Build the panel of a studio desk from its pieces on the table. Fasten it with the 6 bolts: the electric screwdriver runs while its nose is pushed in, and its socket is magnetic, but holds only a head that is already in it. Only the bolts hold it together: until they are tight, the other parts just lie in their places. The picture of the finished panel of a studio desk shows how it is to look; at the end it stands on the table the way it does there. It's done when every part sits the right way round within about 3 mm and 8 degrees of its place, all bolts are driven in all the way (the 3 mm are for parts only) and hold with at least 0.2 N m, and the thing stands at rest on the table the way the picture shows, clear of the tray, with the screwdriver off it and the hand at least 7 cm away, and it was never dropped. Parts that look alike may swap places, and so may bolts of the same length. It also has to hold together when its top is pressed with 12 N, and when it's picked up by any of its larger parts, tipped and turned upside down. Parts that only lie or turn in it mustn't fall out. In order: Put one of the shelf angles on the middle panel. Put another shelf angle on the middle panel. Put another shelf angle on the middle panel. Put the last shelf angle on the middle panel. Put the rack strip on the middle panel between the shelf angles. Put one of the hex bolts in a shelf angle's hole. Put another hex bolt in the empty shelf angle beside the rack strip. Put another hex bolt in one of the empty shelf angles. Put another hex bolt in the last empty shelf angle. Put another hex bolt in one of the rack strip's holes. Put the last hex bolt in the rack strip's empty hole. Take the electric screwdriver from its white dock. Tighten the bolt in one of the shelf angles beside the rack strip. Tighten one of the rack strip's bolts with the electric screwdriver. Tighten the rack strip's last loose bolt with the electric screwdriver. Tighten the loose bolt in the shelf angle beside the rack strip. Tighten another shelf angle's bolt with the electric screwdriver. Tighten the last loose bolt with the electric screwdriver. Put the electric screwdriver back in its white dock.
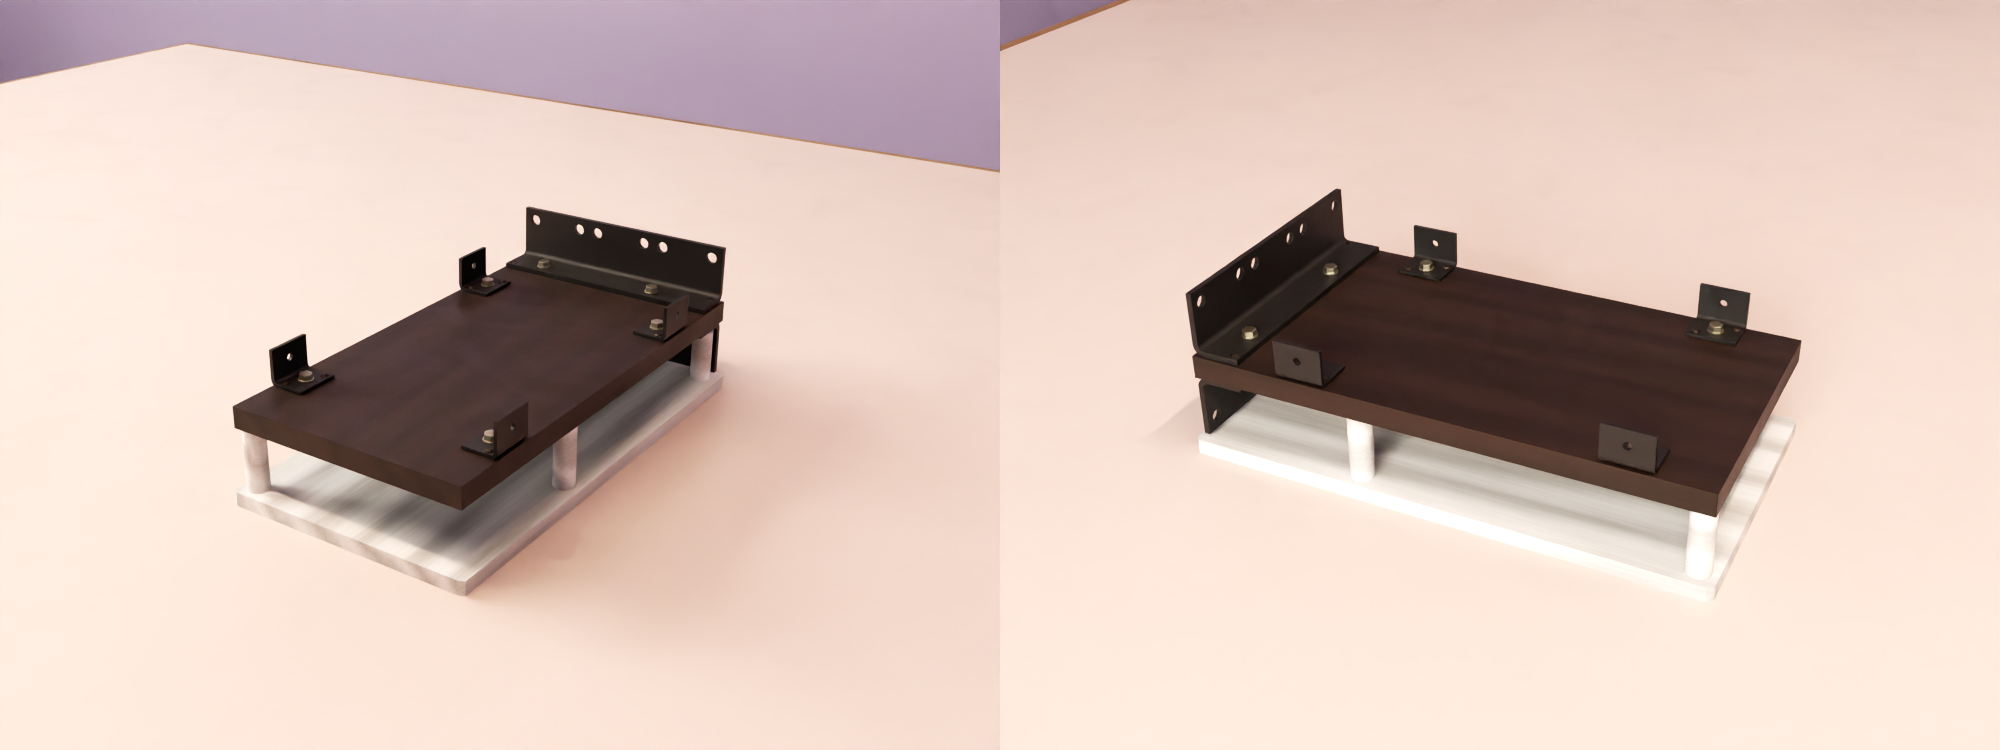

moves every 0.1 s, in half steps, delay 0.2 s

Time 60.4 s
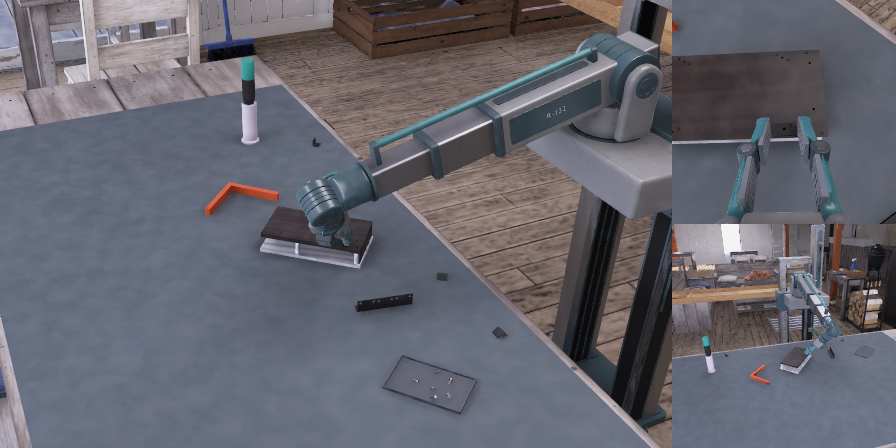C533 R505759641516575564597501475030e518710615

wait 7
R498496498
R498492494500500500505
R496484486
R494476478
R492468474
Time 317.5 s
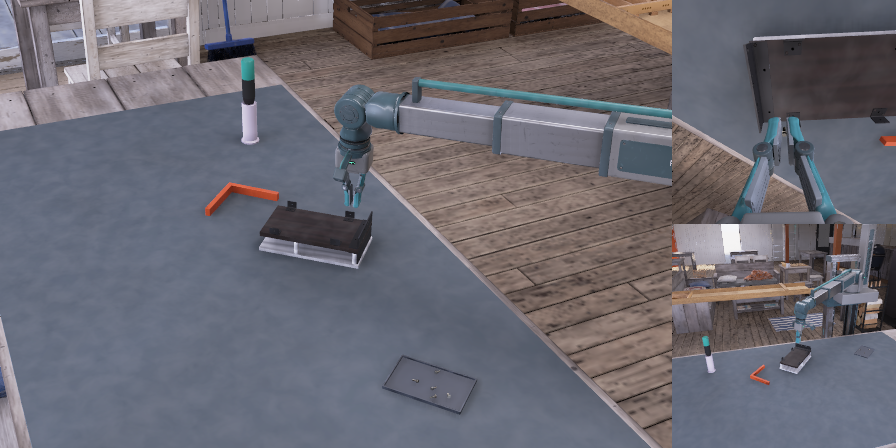C533 R512746661501600510404498528006e534688644

hold
hold
hold
hold
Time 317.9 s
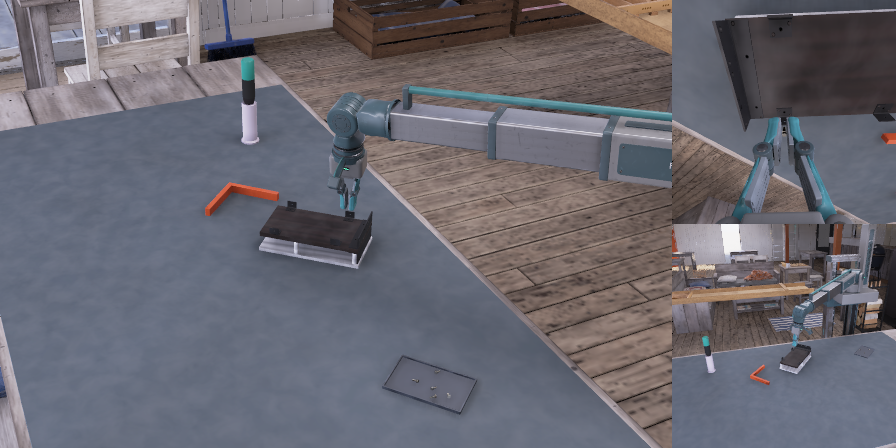C533 R511751664503599514404499528006e531692645

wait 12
R498502500
R498506498
R498512498502500498500
R500520496
R500526496
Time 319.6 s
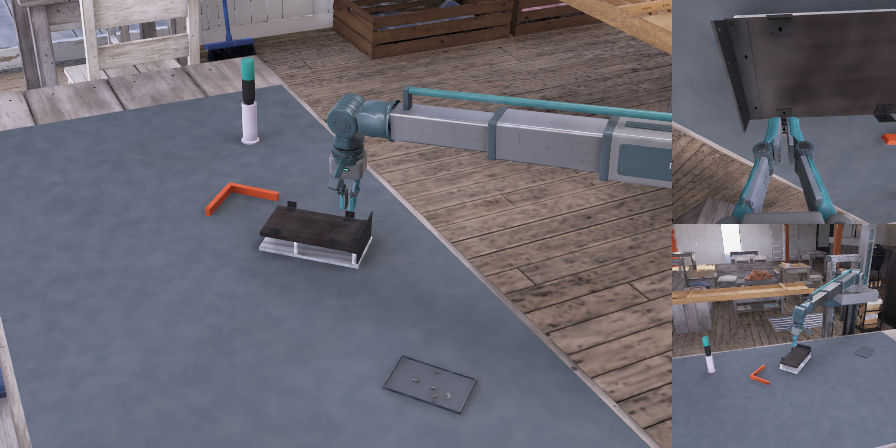C533 R511751664503599514404499528005e531692645

R500530496502500500500
R498528496
R500524498
R500516500
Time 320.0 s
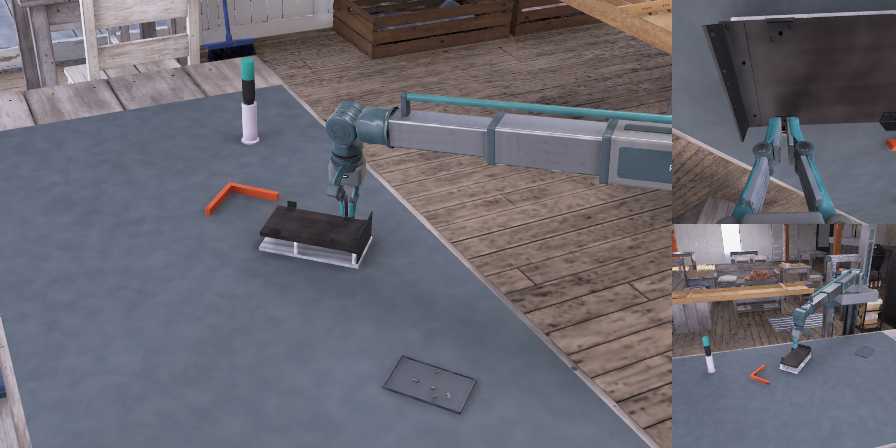C533 R511755664504599515404499528005e531696644

R500510502
hold
hold
hold
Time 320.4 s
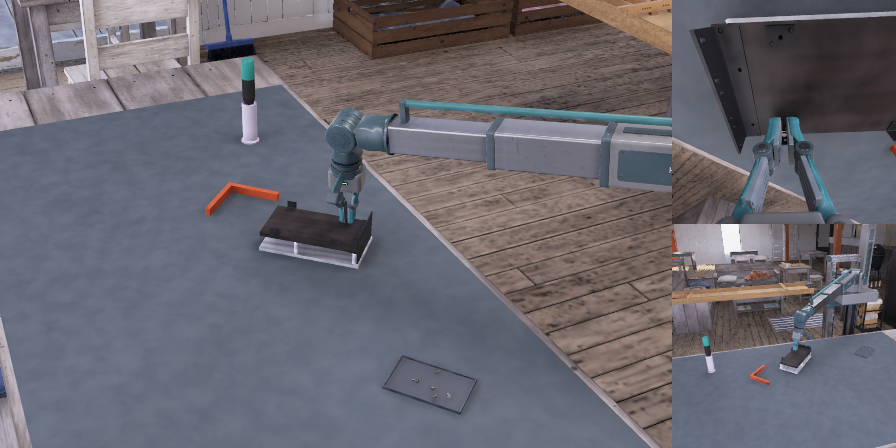C533 R511758663504599516404499528005e531699644

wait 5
R500502502
R500502504
R500502506
hold
R498502502
R498502498
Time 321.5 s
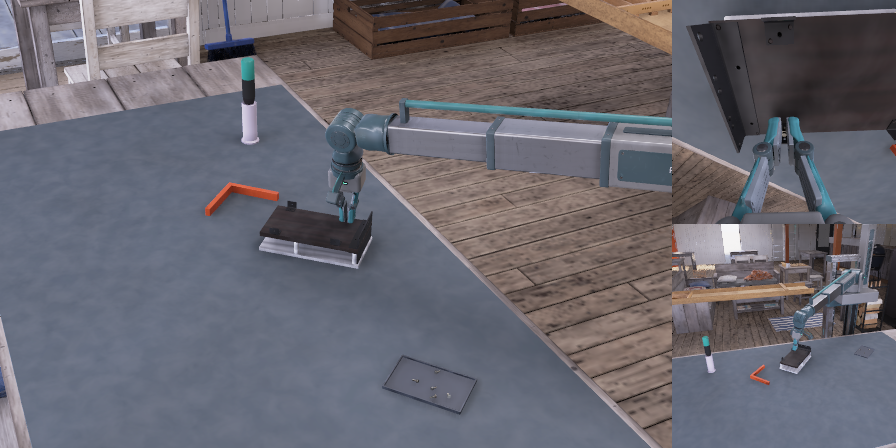C533 R511758664504599516404499528005e531699644

hold
R500500498
R502500498
R502500500
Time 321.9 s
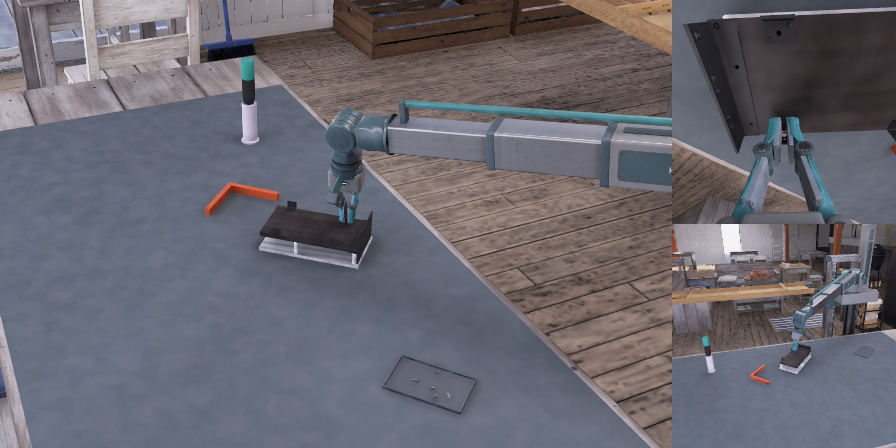C533 R510759664504599516404499528005e530699645

hold
R500500502
hold
R500502500
